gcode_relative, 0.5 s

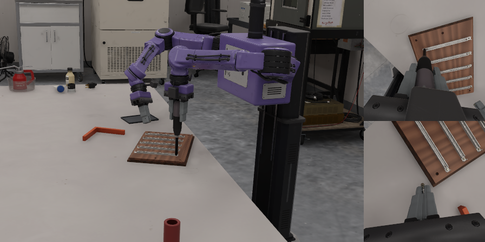R 470 -127 49, -10 48 -87, 77 59 24, 3. L 471 212 162, 0 0 -100, 57 -82 0, 32. Base. Camera 1130 1771 667, -38 -88 -29, -92 39 4

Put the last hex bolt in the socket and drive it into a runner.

T1 G91 G1 X7.4 Y117.2 Z0.5 A13.3 B17.6 C-12.9 S5.5
T2 G91 G1 X0.0 Y0.0 Z0.0 A0.0 B0.0 C0.0 S21.9
